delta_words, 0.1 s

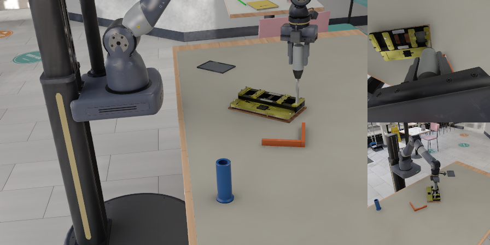R 338 567 1546, 0 100 0, 89 0 -46, 38. Base. Camera 763, -4 44 90, 100 8 0

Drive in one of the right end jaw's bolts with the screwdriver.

R down 4 tipaway 0 close 38 B500500500
